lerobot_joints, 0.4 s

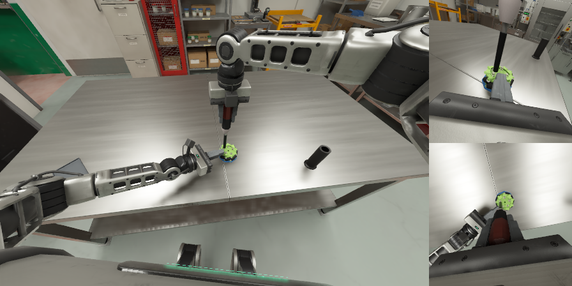R joints 97 9 -99 74 98 -85 52, 491 -2 202, 0 0 -100, 20 -98 0, 30. L joints 34 39 -77 93 -119 -9 -15, 463 12 45, 56 -80 -21, -82 -58 0, 0. Torso joints 409. Base. Head 5 50. Camera 117 7 518, 64 6 -77, 9 -100 0
{"right_j1.pos": 96.7, "right_j2.pos": 9.2, "right_j3.pos": -98.5, "right_j4.pos": 73.8, "right_j5.pos": 98.3, "right_j6.pos": -84.6, "right_j7.pos": 52.3, "right_grip.pos": 27, "left_j1.pos": 34.0, "left_j2.pos": 38.8, "left_j3.pos": -77.0, "left_j4.pos": 92.7, "left_j5.pos": -119.2, "left_j6.pos": -8.7, "left_j7.pos": -15.3, "left_grip.pos": 0, "t1.pos": 409.0, "forward.pos": 0.0, "left.pos": 0.0, "turn_left.pos": 0.0, "pan.pos": 5.0, "tilt.pos": 50.1}

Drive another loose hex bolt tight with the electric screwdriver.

{"right_j1.pos": 96.7, "right_j2.pos": 9.2, "right_j3.pos": -98.5, "right_j4.pos": 73.9, "right_j5.pos": 98.3, "right_j6.pos": -84.7, "right_j7.pos": 52.3, "right_grip.pos": 17, "left_j1.pos": 33.9, "left_j2.pos": 38.8, "left_j3.pos": -76.9, "left_j4.pos": 92.7, "left_j5.pos": -119.2, "left_j6.pos": -8.6, "left_j7.pos": -15.3, "left_grip.pos": 0, "t1.pos": 409.1, "forward.pos": 0.0, "left.pos": 0.0, "turn_left.pos": 0.0, "pan.pos": 5.0, "tilt.pos": 50.0}
